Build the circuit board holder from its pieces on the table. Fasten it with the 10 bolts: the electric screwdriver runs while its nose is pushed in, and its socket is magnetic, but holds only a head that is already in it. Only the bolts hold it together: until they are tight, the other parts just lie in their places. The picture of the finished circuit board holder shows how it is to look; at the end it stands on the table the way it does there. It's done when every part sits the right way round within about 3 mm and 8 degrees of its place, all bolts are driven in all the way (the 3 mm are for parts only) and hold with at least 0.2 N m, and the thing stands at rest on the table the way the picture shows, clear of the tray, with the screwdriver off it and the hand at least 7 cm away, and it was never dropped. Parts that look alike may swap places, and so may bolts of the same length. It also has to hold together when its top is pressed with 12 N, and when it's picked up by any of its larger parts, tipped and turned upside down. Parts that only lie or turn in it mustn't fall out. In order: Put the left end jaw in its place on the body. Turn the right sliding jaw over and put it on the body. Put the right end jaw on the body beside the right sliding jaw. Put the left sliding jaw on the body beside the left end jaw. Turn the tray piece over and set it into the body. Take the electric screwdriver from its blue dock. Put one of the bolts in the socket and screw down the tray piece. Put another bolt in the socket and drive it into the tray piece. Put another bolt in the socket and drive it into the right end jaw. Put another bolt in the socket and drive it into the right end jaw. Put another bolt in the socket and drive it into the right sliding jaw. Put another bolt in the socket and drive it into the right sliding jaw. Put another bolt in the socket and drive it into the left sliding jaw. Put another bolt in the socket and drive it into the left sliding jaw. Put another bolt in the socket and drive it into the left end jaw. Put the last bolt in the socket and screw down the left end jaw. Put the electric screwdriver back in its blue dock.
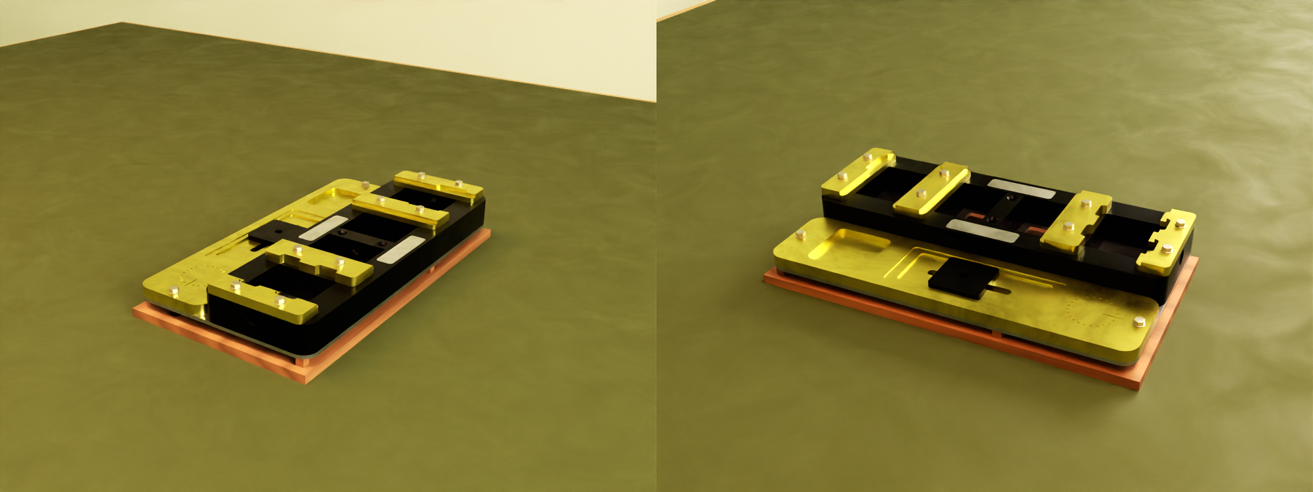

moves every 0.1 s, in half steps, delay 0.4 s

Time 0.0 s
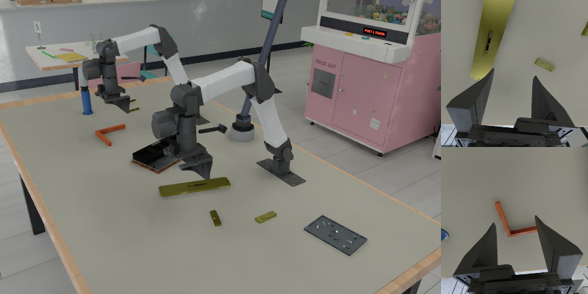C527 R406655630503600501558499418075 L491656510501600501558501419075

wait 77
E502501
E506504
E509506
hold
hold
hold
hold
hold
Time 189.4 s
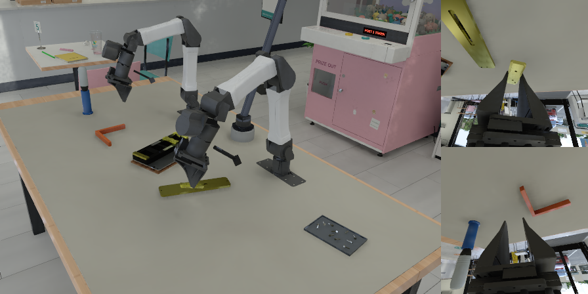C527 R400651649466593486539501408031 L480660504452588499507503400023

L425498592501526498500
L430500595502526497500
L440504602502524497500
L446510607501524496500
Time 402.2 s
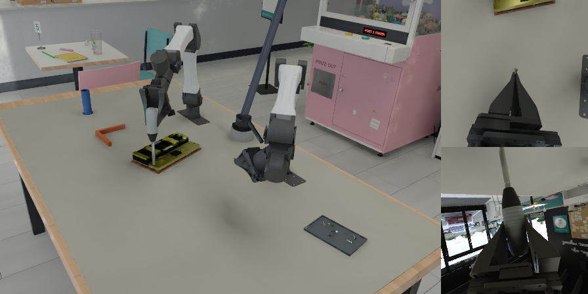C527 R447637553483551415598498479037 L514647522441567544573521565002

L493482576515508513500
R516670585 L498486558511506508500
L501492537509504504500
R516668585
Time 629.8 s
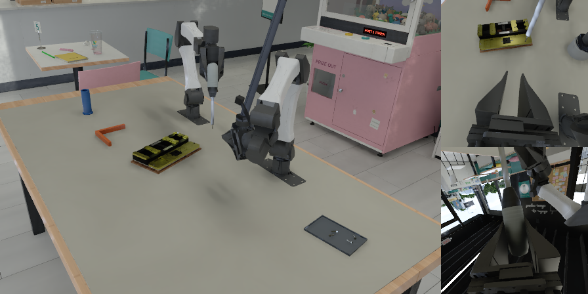C527 R491607584505511401600500505037 L509641540437558552570512570026

R400460527502520497500 L537528403497468473500
R412458531501518496500 L539528403497468473500
R433452526495516497500 L544530404499466474500
R451448517488512499500 L550532408499466474500
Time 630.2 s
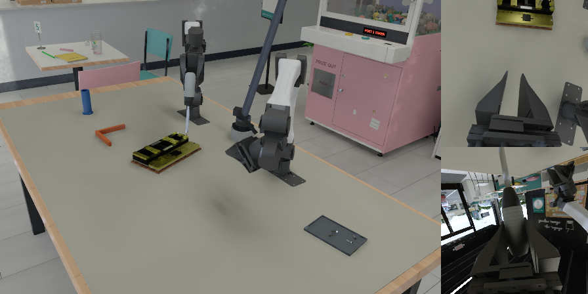C527 R471616587492531405600501492037 L513646522440570538556502583026

R468452504483506503500 L557534413499466474500
R479454495478504504500 L562534416497466476500
R485456490 L569532417497466476500
R491462489477502505500 L576530417500464476500
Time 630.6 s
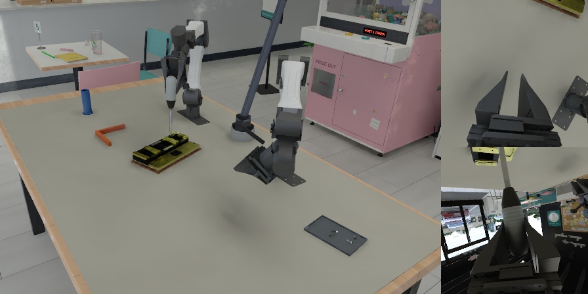C527 R456622595482547414598499480037 L520651506445580526537495593026

L582528419500464476500
L586528424499464477500
L589526426499464477500
L591524430501462478500
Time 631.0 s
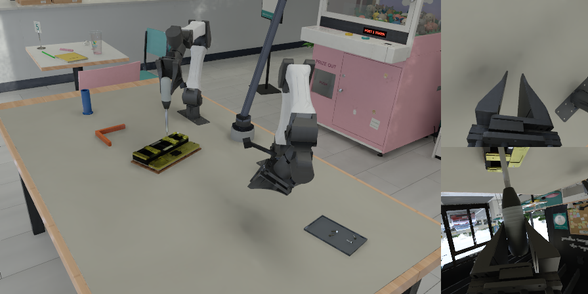C527 R453624598480548415597498477037 L532657491454587515516492598026

L596524438501464478500
L599526447501464478500
L601526451501464478500
L601524454501462478500
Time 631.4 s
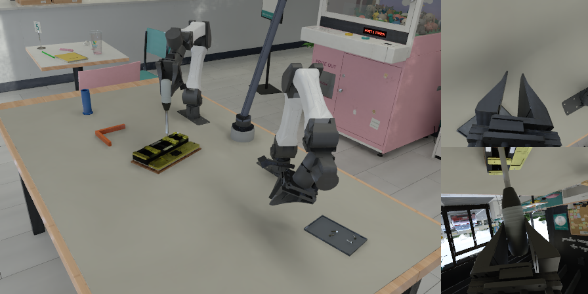C527 R453625598480549415597498477037 L547662478465593505492491599026

L606524458501462478500
L608524462502462480500
L612522467502462480500
L607520473501464481500
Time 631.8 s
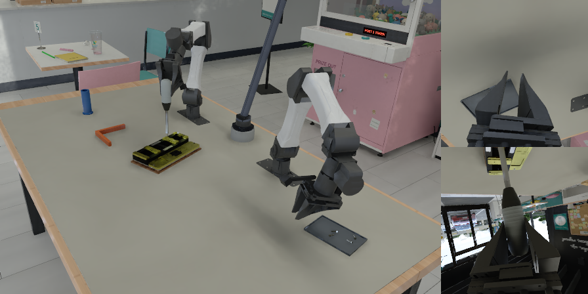C527 R453625598480549415597498477037 L564666469477597500469493595026

L594518481500470483500
L578516487500476486500
L565512487501480488500
L554510489500484493500
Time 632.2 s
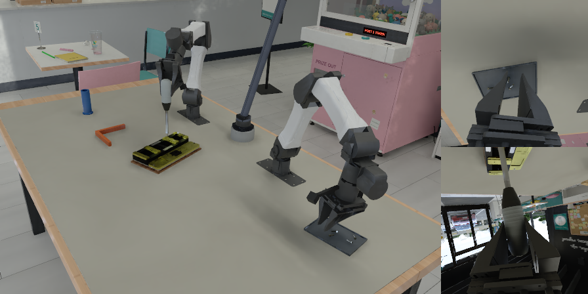C527 R453625598480549415597498477037 L583669463490599497447497585026

L536506491499490494500
hold
hold
hold
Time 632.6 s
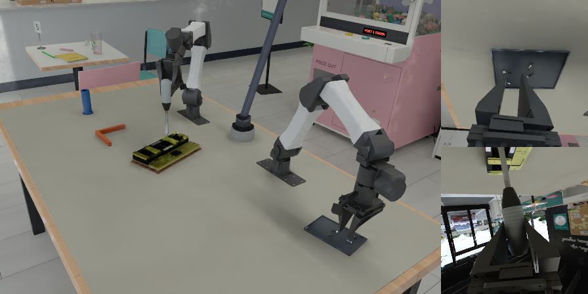C527 R453625598480549415597498477037 L596672462498600497435501576026

L509504494
hold
hold
hold
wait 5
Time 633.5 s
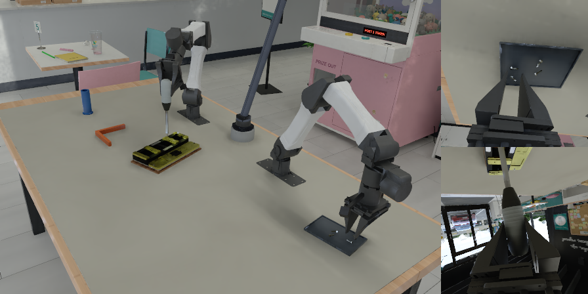C527 R453625598480549415597498477037 L599672462499600496434502575026

hold
hold
hold
hold
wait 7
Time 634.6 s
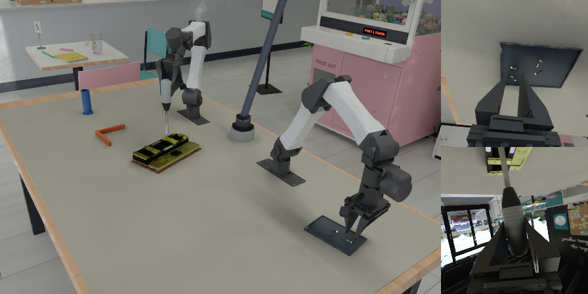C527 R453625598480549415597498477037 L599672462499600496434502575026

hold
hold
hold
hold
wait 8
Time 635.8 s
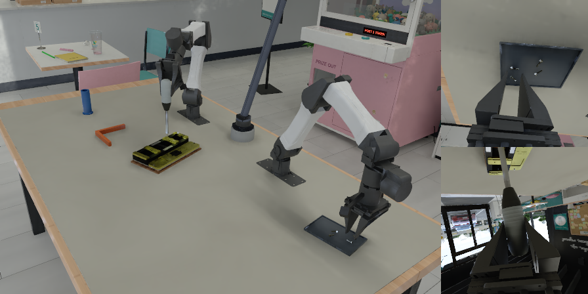C527 R453625598480549415597498477037 L599672462499600496434502575026

hold
hold
hold
hold
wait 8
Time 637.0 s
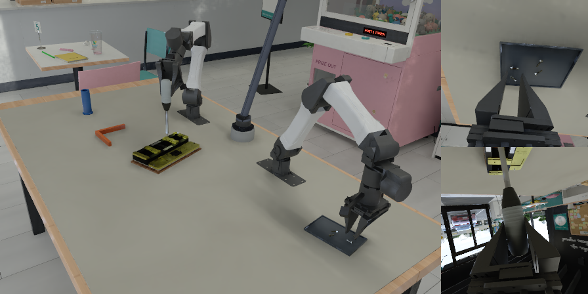C527 R453625598480549415597498477037 L599672462499600496434502575026

hold
hold
hold
hold
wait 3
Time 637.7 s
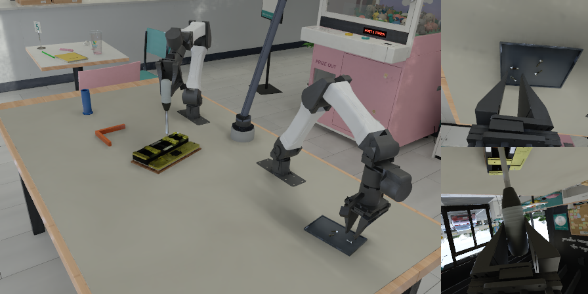C527 R453625598480549415597498477037 L599672462499600496434502575026

hold
hold
hold
hold
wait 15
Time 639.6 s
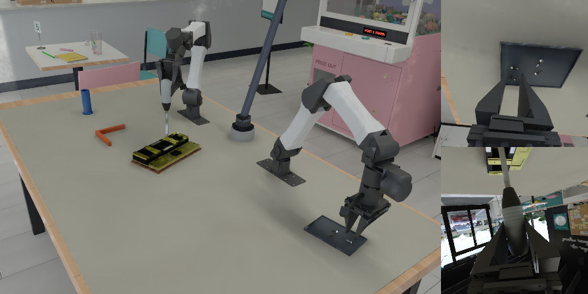C527 R453625598480549415597498477037 L599672462499600496434502575026

hold
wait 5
R495446477 L502514497500496500500
R497448473478498507500 L494528498502496501500
R498450472479498505500 L492538501
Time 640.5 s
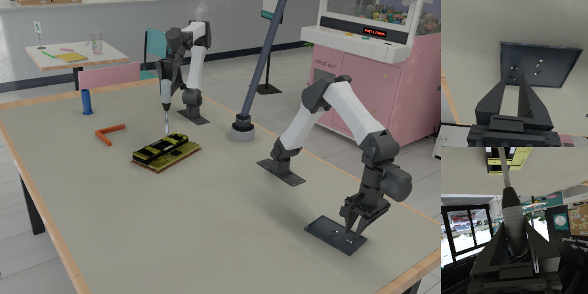C527 R453625598480549415597498477037 L599672462499600496434502575026

R498452472 L492538504
R496454470481498506500 L493532503
R496454470481498506500 L493528500
R496454470 L493526503506500502500
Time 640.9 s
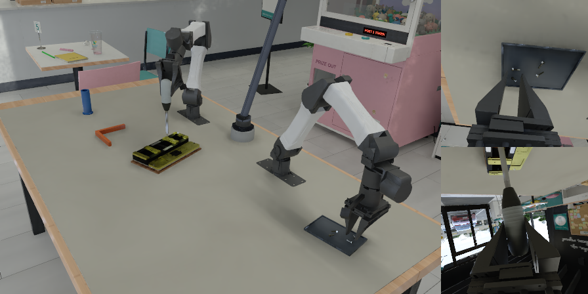C527 R453626598481550415597498477037 L598674461499600496433503574026

R498450472479498505500 L494528505
R497450473 L495526507508498503500
L494526508508498503496
R497452473
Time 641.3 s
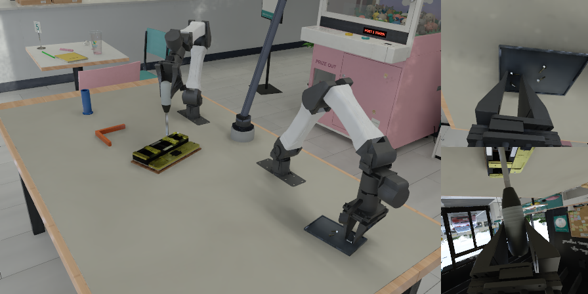C527 R453628597481551416597499477037 L598677461499600496433502574026

L494526508506500502496
R497454473479500505500
L494526508508500503496
R497456473482498504500
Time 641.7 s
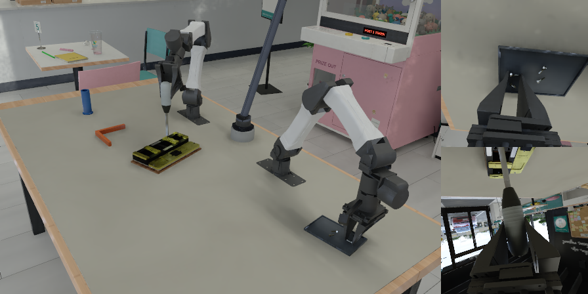C527 R453628597481551416597498477037 L598677461499600496432502574022

R497458473 L494526508509500501496
hold
hold
hold
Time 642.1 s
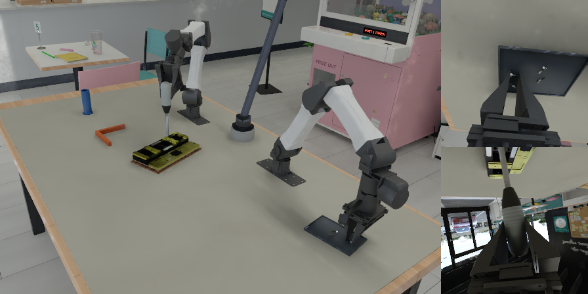C527 R453628597481552417597498477037 L598677461499600496432502574016

hold
hold
hold
hold
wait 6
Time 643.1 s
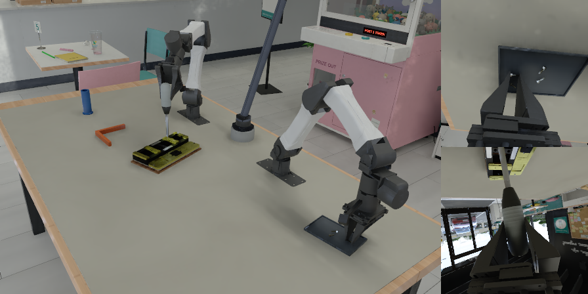C527 R453629597482552417597498477037 L598677461499600497432502574016

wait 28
R496452475 L494516505506500502500
R495450472 L493492500502500501500
R498450469477500505500 L493474495497500500500
R496450468477500505500 L493466493496500499500
R496460478479500505500 L497464490494508498500
R500482497486502502500 L498466489492532497500
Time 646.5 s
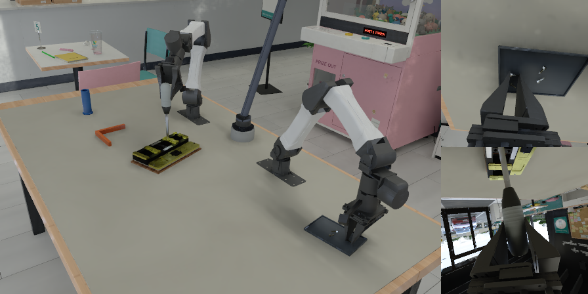C527 R453629597482553417597498477037 L598677461499600496432502574016

R504508518493504500500 L501470488492560494500
R509540536507504497500 L500478490493580495500
R514572546526502494500 L501494496498588496500
R518604562544502490500 L498506499502596497500
